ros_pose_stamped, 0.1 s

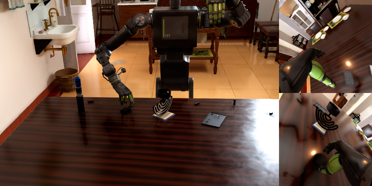R 434 -281 45, 0 1 -100, 56 83 1, 52, tips 15 13 125, 24 80 126, 6 80 125, -10 40 66, -21 39 59. L 541 170 549, 0 0 -100, -100 0 0, 96, tips 15 12 123, 21 -106 124, 4 -106 125, -13 -107 122, -28 -104 102. Base. Camera 2046 0 828, -91 -11 -40, -11 99 -4
right_pose: {position: {x: 0.4343, y: -0.2810, z: 0.0446}, orientation: {x: 0.292, y: 0.957, z: 0.003, w: 0.001}}
right_gripper: {position: 0.0520}
right_thumb: {thumb_x: 0.0152, thumb_y: 0.0132, thumb_z: 0.1247}
right_index: {index_x: 0.0240, index_y: 0.0803, index_z: 0.1258}
right_middle: {middle_x: 0.0060, middle_y: 0.0802, middle_z: 0.1254}
right_ring: {ring_x: -0.0095, ring_y: 0.0403, ring_z: 0.0662}
right_little: {little_x: -0.0212, little_y: 0.0388, little_z: 0.0593}
left_pose: {position: {x: 0.5410, y: 0.1695, z: 0.5490}, orientation: {x: -0.707, y: 0.707, z: 0.001, w: 0.000}}
left_gripper: {position: 0.0960}
left_thumb: {thumb_x: 0.0150, thumb_y: 0.0120, thumb_z: 0.1231}
left_index: {index_x: 0.0211, index_y: -0.1056, index_z: 0.1242}
left_middle: {middle_x: 0.0040, middle_y: -0.1062, middle_z: 0.1253}
left_ring: {ring_x: -0.0126, ring_y: -0.1069, ring_z: 0.1215}
left_little: {little_x: -0.0282, little_y: -0.1044, little_z: 0.1022}
base: {forward: 0.0000, left: 0.0000, turn_left: 0.000}

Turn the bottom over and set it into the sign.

right_pose: {position: {x: 0.4343, y: -0.2824, z: 0.0333}, orientation: {x: 0.292, y: 0.957, z: 0.000, w: -0.002}}
right_gripper: {position: 0.0523}
right_thumb: {thumb_x: 0.0153, thumb_y: 0.0131, thumb_z: 0.1247}
right_index: {index_x: 0.0236, index_y: 0.0806, index_z: 0.1259}
right_middle: {middle_x: 0.0059, middle_y: 0.0804, middle_z: 0.1254}
right_ring: {ring_x: -0.0095, ring_y: 0.0403, ring_z: 0.0663}
right_little: {little_x: -0.0214, little_y: 0.0388, little_z: 0.0596}
left_pose: {position: {x: 0.5410, y: 0.1692, z: 0.5490}, orientation: {x: -0.707, y: 0.707, z: 0.001, w: 0.000}}
